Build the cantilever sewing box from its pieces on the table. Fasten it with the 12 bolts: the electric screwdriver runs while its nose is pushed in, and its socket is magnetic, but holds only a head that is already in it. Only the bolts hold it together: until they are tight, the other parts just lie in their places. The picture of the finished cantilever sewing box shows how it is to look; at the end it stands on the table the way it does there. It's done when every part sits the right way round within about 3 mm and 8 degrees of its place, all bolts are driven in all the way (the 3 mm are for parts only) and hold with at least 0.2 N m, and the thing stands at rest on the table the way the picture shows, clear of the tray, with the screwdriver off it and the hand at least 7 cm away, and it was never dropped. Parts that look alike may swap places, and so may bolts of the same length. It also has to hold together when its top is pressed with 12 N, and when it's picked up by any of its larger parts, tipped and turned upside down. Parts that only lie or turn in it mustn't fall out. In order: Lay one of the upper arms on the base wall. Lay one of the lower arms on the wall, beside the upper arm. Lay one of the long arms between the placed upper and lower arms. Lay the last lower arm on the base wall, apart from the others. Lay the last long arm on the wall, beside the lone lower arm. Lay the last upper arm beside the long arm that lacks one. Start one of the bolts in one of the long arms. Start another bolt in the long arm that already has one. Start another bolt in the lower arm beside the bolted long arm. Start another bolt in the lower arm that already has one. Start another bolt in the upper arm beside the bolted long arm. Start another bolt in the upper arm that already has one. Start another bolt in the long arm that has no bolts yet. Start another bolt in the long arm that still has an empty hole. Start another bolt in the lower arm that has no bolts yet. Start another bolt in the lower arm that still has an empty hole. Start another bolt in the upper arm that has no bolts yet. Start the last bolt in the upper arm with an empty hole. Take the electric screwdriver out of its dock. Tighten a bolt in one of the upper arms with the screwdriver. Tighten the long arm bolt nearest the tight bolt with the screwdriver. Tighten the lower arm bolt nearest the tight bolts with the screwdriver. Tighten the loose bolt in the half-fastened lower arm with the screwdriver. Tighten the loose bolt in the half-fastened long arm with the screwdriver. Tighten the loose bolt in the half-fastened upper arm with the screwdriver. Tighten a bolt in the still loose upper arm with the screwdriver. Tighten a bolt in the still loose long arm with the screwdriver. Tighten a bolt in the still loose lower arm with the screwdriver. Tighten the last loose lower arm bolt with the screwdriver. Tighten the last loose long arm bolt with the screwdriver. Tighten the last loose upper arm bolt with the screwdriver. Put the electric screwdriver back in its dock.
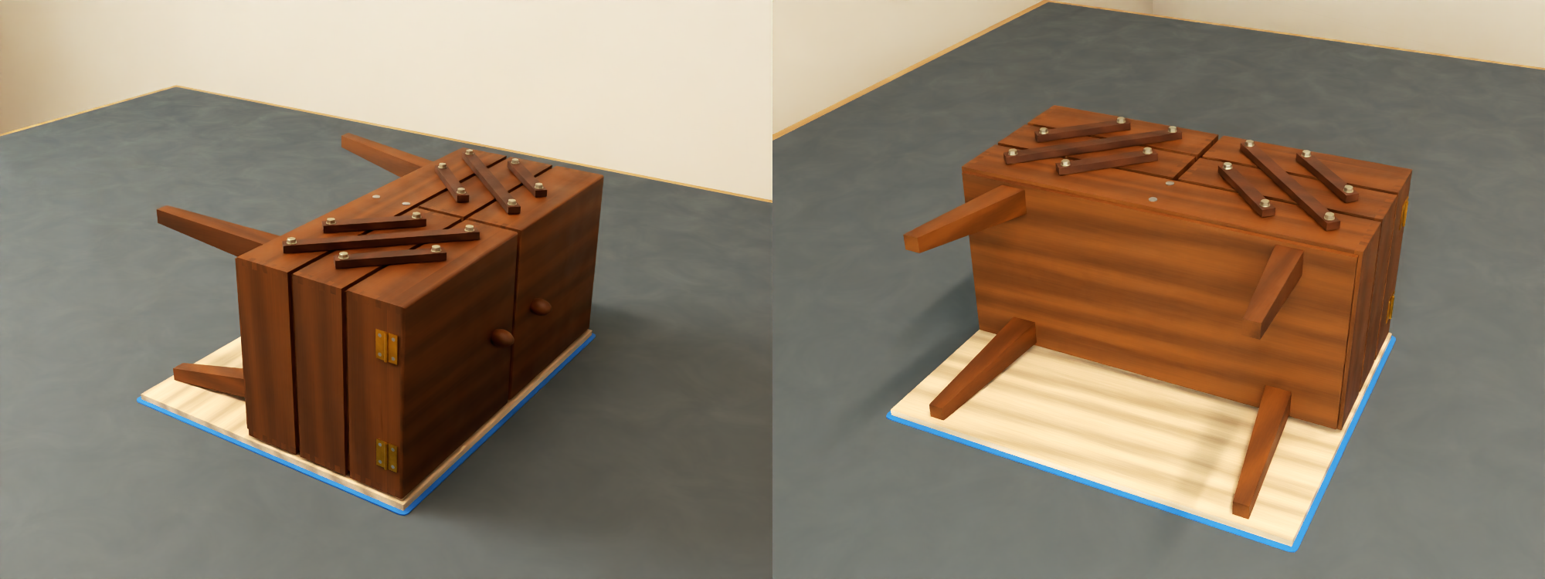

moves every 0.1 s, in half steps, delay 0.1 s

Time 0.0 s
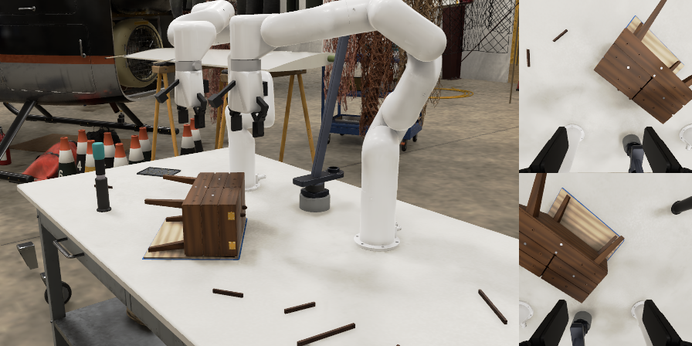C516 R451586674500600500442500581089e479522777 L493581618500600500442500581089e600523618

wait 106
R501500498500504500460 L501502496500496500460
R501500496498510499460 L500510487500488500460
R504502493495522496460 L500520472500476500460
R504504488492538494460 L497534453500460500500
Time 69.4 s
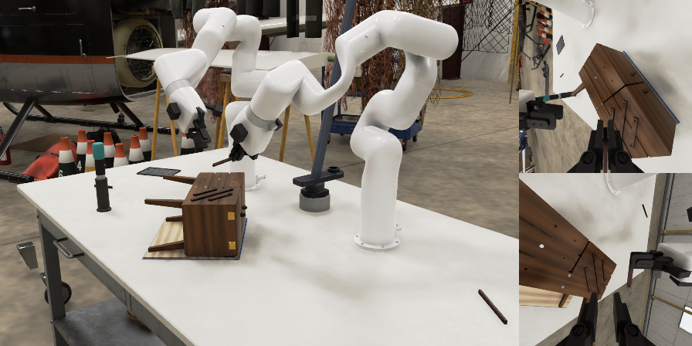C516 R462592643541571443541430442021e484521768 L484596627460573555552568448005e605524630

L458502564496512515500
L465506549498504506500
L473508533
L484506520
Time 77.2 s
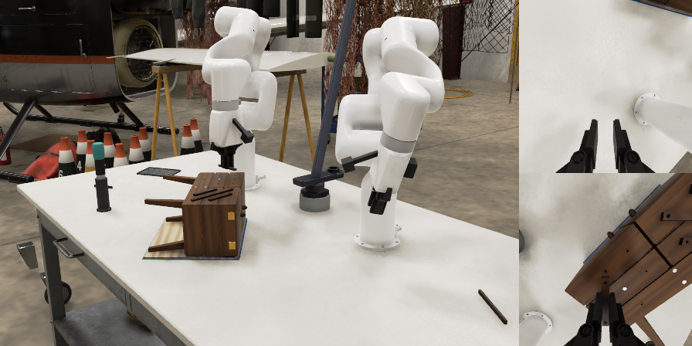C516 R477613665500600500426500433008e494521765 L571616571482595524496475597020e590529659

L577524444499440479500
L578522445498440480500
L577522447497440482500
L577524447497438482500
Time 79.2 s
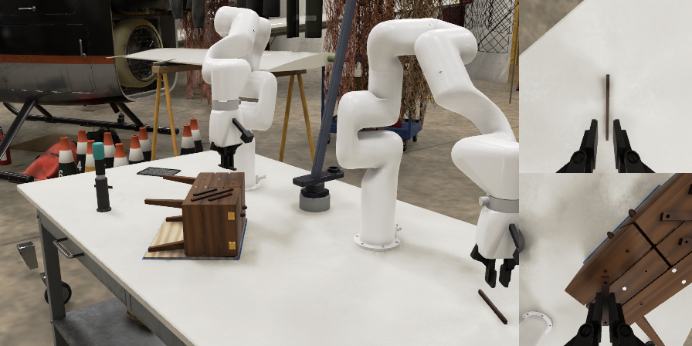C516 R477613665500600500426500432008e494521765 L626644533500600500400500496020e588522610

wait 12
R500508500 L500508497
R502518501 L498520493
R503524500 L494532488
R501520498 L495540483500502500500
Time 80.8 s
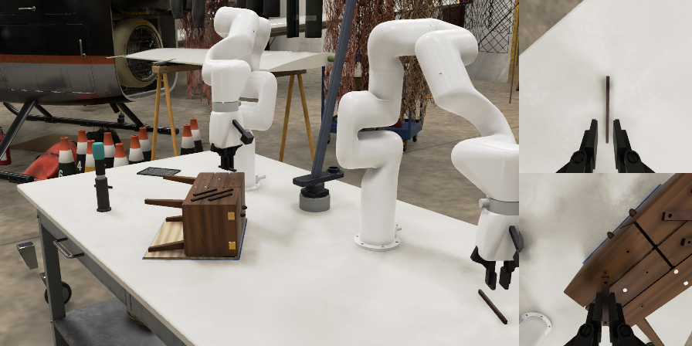C516 R477615665500600500426500432008e494521765 L626646532500600500400500496020e588523608

R501516498 L497540485
R500516500 L496536492
R500512500 L498526493
R500508500 L500522500
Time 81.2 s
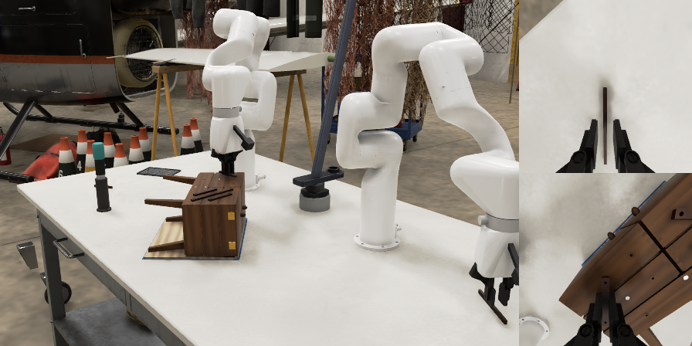C516 R477619664500600500426500432008e493521763 L625654529500600500400500497020e589525600

R501504498 L502516501
R500506500 L500510500
hold
L500502500
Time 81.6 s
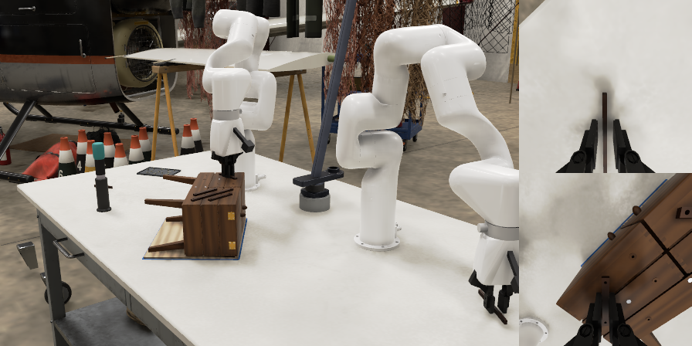C516 R477620664500600500426500432008e493521763 L625657529500600500400500497020e590526597

R500504500500500500514 L501500498500500500480
R500504500500500500512
L500500500
hold
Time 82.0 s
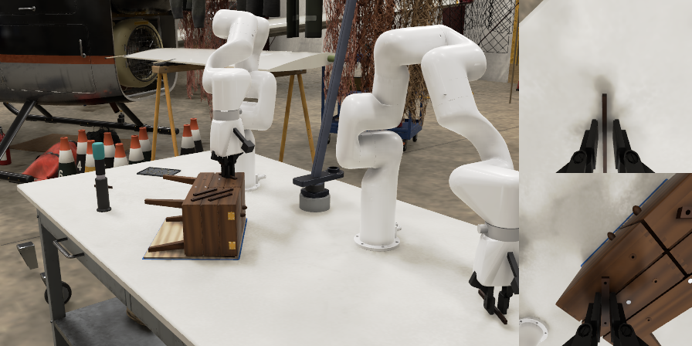C516 R477620664500600500426500432014e493521762 L625658529500600500400500497016e590527597

R500500500500500500497
hold
hold
hold
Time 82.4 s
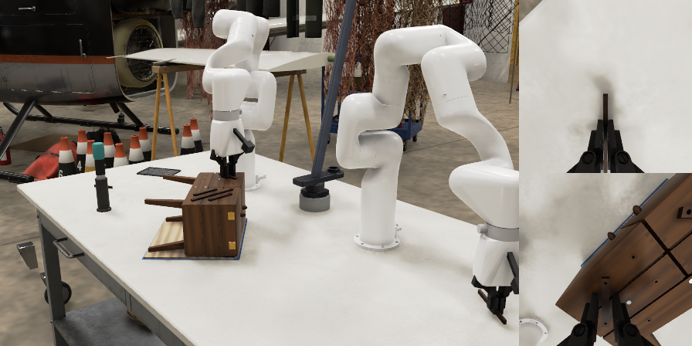C516 R477620664500600500426500432018e493521762 L625658529500600500400500497005e590527597

hold
hold
R500500500500500500505
hold
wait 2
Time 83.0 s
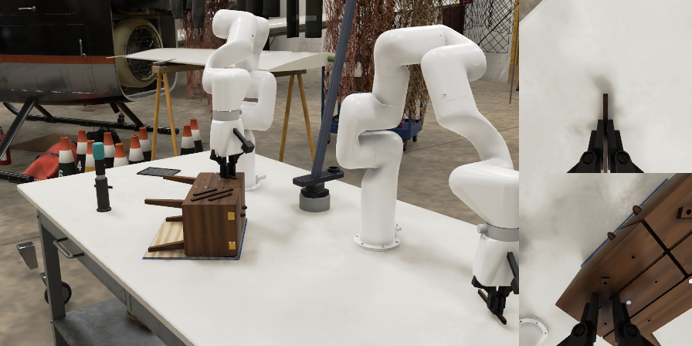C516 R477620664500600500426500432022e493521762 L625658529500600500400500497004e590526597

R500500500500500500497
hold
hold
hold
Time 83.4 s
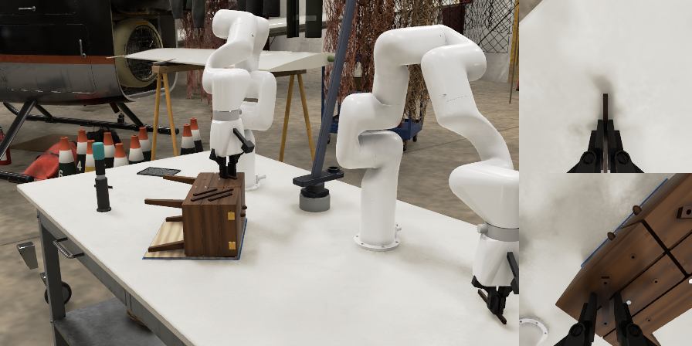C516 R477620664500600500426500432020e493521762 L625658529500600500400500497004e590526597

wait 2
R500496500 L500496500
R499484502 L500482500
R497468497497496497500 L499464502
R493456489491482495500 L496448505500504500500
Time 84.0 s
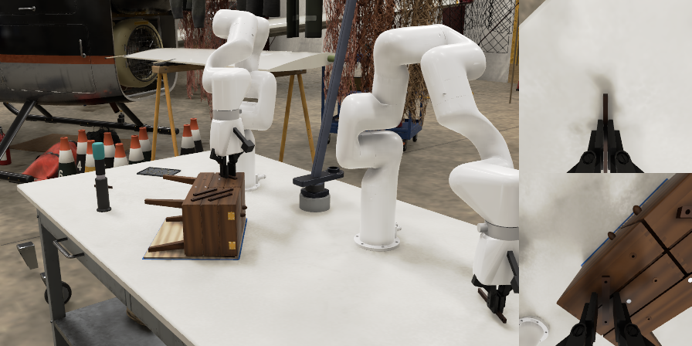C516 R477619664500600500426500432020e493521763 L625656529500600500400500497004e589526598

R487454481484466492500 L486440511502514501500
R482458475478454489500 L463444527505532504500
R480468474473446489500 L440456542508548506500
R483472473469444490500 L427466549508558509500
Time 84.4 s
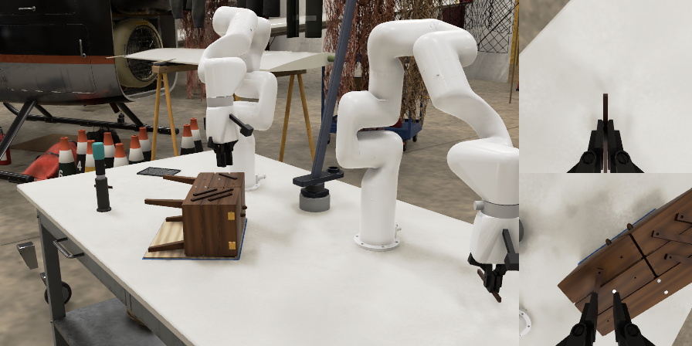C516 R475610661506599490443495418020e494521767 L621645532499600501400499509004e587522609

R479472472468444492500 L419468552508564512500
R480470471465446495500 L420472556508566512500
R478470470463446498500 L422474558507566513500
R478470470460448501500 L420474556507566516500
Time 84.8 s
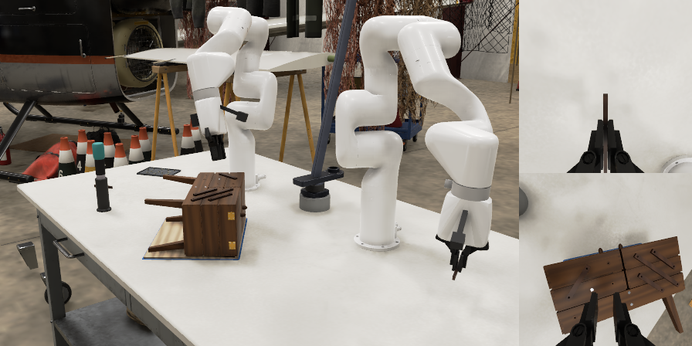C516 R471604655519594473478478405020e491521770 L606638543494600508414491550004e584520624

R479474472460450501500 L420474556507564516500
R480474474458452504500 L422474558505564517500
R480472474458454507500 L421474559503564518500
R482472475460458508500 L421472559504564521500
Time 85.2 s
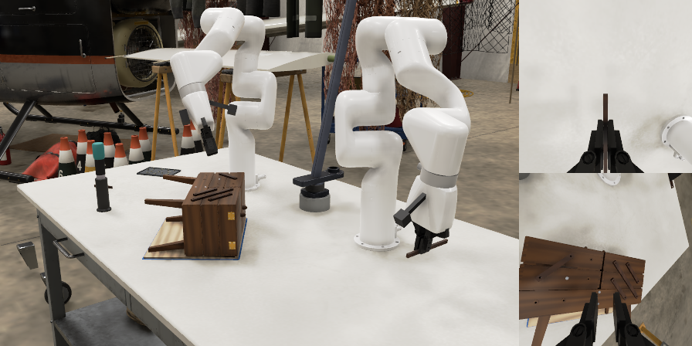C516 R466598649531585457513451414020e488521770 L589632555490598515448482583004e583521639

R484476479465464508500 L420470556502564523500
R487482484471474507500 L421470552501562524500
R490484487477480507500 L419472555501564524500
R494490492485488503500 L420470554500562526500
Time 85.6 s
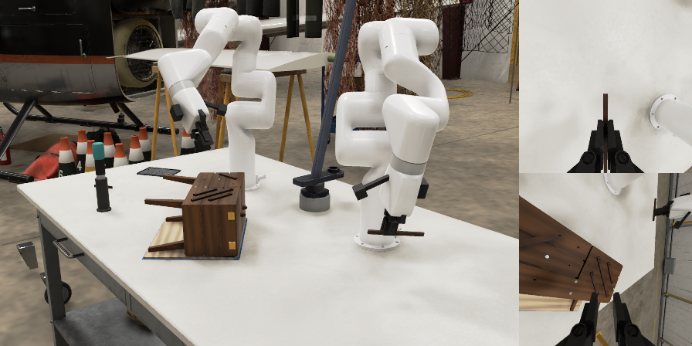C516 R463593644539574446537433435020e485521769 L573627567484596522494477597004e587525651

R498494496 L419468555500562526500
R498498499497498500500 L421470552499560527500
L423472551497560529500
R500500500500500500500 L423472551498558532500
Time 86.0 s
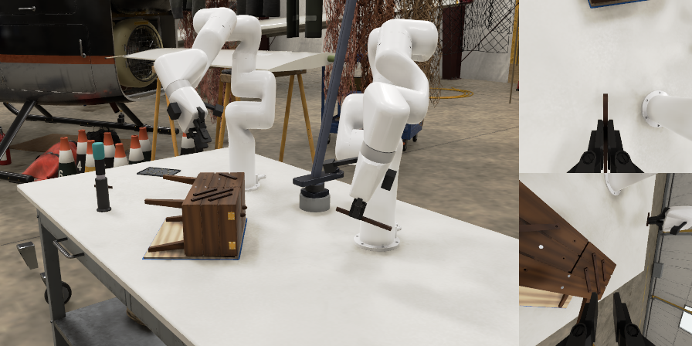C516 R462592643541571443541429443020e484521769 L556620578479594529541481589004e594529658

L420472554496558530500
L420472556495558532500
L421470559493558533500
L419470558494558536500
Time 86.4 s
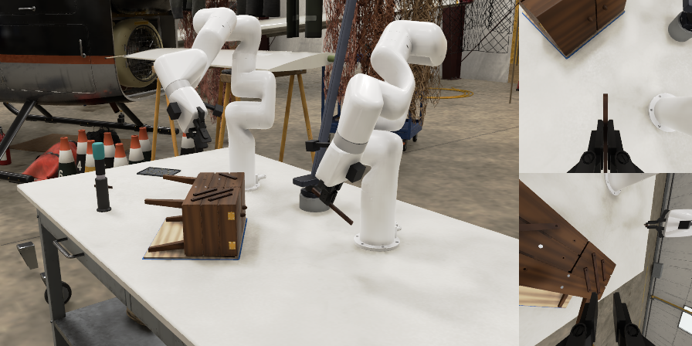C516 R462592643542571443541429443020e484521768 L540615589474590536577497564004e603532659

L418470557492558535500
L419472555491556536500
L418472557491554539500
L419470558491552539500
